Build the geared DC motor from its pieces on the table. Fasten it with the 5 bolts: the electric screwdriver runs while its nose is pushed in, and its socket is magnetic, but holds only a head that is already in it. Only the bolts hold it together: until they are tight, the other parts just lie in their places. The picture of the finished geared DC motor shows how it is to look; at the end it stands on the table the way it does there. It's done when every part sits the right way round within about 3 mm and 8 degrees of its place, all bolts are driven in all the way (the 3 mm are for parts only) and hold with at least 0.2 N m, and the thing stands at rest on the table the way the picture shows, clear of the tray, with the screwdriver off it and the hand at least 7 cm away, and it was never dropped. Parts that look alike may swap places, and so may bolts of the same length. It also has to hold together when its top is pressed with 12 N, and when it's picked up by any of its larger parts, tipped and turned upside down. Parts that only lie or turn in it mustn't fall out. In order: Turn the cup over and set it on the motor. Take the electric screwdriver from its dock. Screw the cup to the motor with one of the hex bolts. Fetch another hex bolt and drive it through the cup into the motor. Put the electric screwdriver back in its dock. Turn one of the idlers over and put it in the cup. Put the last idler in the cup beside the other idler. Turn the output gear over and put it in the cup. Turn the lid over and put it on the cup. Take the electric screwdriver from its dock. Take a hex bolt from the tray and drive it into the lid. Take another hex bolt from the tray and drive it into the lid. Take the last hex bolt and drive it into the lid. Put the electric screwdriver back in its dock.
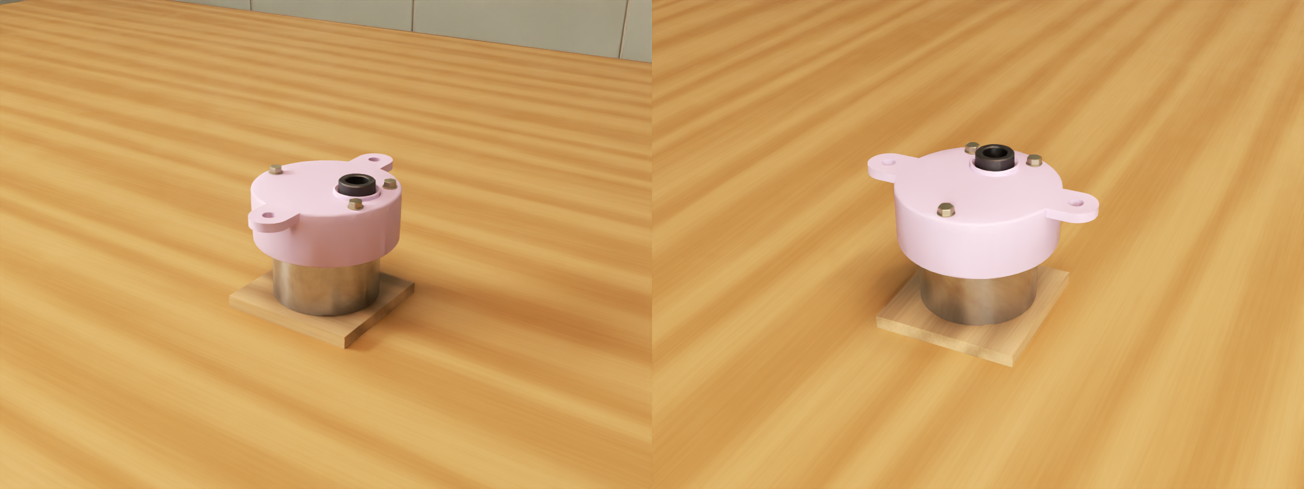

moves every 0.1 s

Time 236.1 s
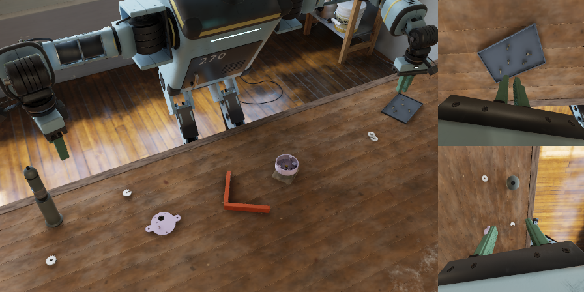C545 R404675417501600501439500579060e373653479 L668726542500600500402500481011e635657611

R487497495 L506503504500494500500e499503502
R484495493e500493501 L507504505500493500500
R479495491500501501500 L508508507500492500500e499503501
R476493489e502490500 L509509507500491500500
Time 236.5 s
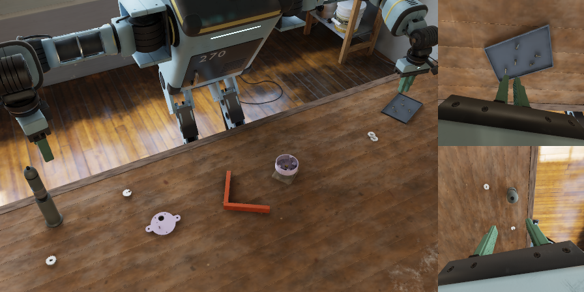C545 R396672413500600500440500580060e373651479 L671728545500600500405500470011e635657611

R476498489e502490500 L509512507500491500500e500505500
R477507489e500485505 L506514504500494500500
R479519490500501500500e499484509 L503519503500496500500e501508499
R487519494e500484510 L502514502
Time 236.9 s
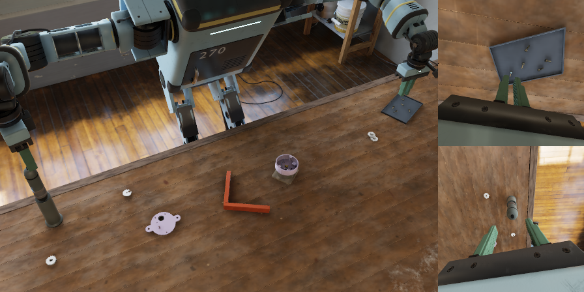C545 R388677410500600501441499581060e373647480 L673734547500600500407500463011e635656610

R494515497 Le500507502
R497501497e501480508
Le502493499
Re503497500
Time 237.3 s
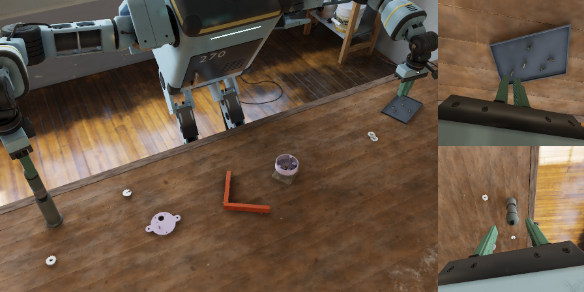C545 R387679409500600500441500581060e372643482 L673734547500600499407500463011e634660611

L500499498e501493499
Re502505499
Le501494499
R501504501e502506499
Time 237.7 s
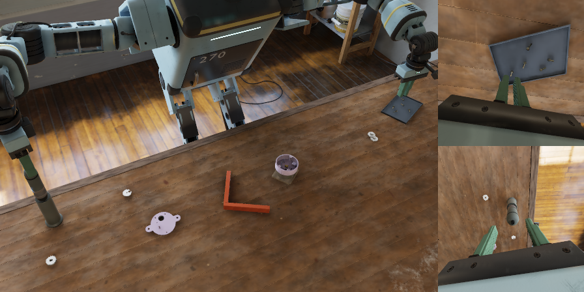C545 R387679409501600500441501581060e372642483 L673734546500600499407500463011e635660611

Le501494499
Re501505499
Le501494499
Re501506498
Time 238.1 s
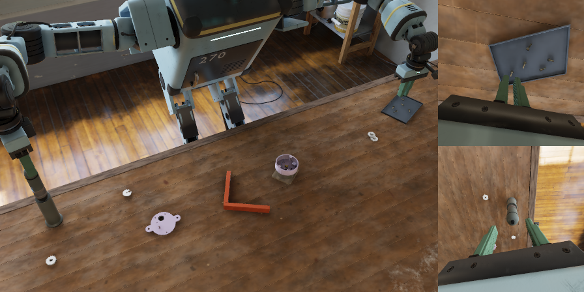C545 R387679409501600500441501581060e372642483 L673733546500600499407500463011e635660611

Le501494499
Re501505498
Le501494499
Re501506498
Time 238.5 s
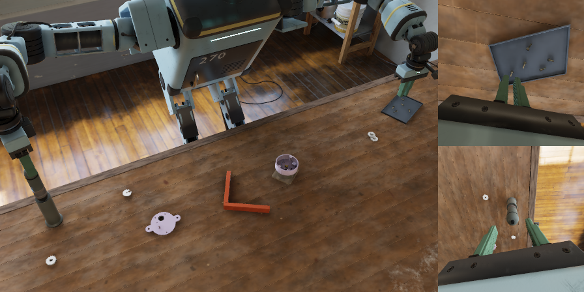C545 R387679409501600500441500581060e372642483 L673733546500600499407500463011e635660611

Le501494499
Re501505498
Le501495499
Re501506498
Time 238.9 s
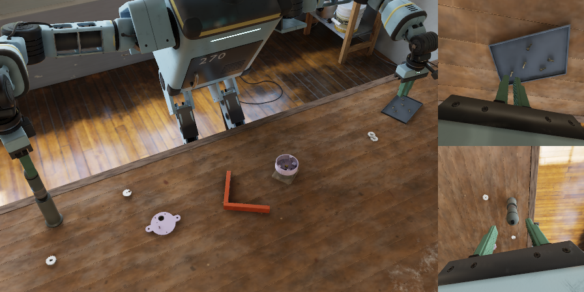C545 R387679409501600500441501581060e372642483 L673734546500600499407500463011e635660611

Le501495499
Re501505498
Le501494499
Re501505498
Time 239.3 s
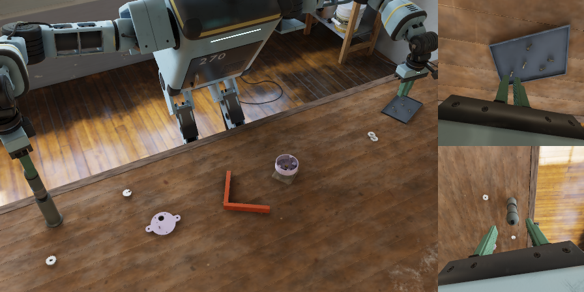C545 R387679409501600500441501581060e372642483 L673733547500600499407500463011e635660611

Le501495499
Re501506498
Le501495499
Re501505498
